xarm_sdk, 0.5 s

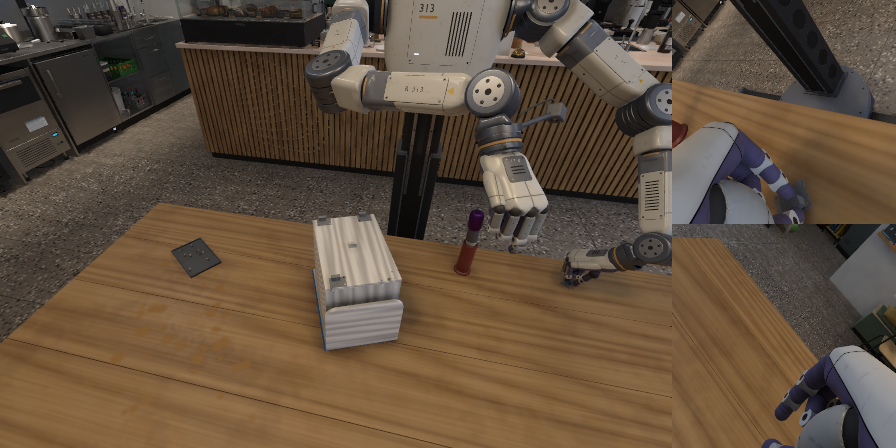R 645 123 359, 3 4 -100, 93 38 4, 8, tips 14 31 124, 15 63 126, 6 44 74, -10 40 66, -21 39 60. L 347 445 16, 0 0 -100, 59 81 0, 0, tips 15 -37 123, 16 -57 124, 7 -44 66, -10 -41 59, -21 -40 53. Base. Camera 1099 -62 712, -77 -17 -62, -21 98 0
right.set_servo_cartesian([644.6, 122.8, 359.2, 177.7, -1.4, 112.1])
right.set_gripper_position(71)
right.move_thumb(14.4, 30.5, 124.0)
right.move_index(15.1, 63.2, 125.6)
right.move_middle(6.3, 43.9, 74.0)
right.move_ring(-9.7, 39.9, 65.9)
right.move_little(-21.1, 39.3, 59.6)
left.set_servo_cartesian([347.3, 445.4, 15.6, 179.9, -0.3, 144.1])
left.set_gripper_position(0)
left.move_thumb(15.4, -37.1, 123.2)
left.move_index(16.1, -56.7, 124.2)
left.move_middle(6.6, -44.0, 65.8)
left.move_ring(-9.6, -41.4, 58.9)
left.move_little(-21.0, -40.4, 53.4)
base.move(0.0, 0.0, 0.0)

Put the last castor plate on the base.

right.set_servo_cartesian([644.8, 123.0, 359.1, 177.7, -1.4, 112.1])
right.move_thumb(14.5, 30.5, 124.0)
right.move_index(14.9, 63.1, 125.5)
right.move_middle(6.3, 43.7, 73.5)
right.move_ring(-9.8, 39.8, 65.3)
right.move_little(-21.1, 39.4, 59.8)
left.set_servo_cartesian([347.0, 443.9, 49.8, 179.9, -0.3, 145.9])
left.set_gripper_position(2)
left.move_thumb(15.4, -40.0, 122.3)
left.move_index(16.1, -54.1, 123.4)
left.move_middle(6.6, -43.9, 65.7)
left.move_ring(-9.7, -41.4, 59.3)
left.move_little(-20.6, -39.7, 53.9)
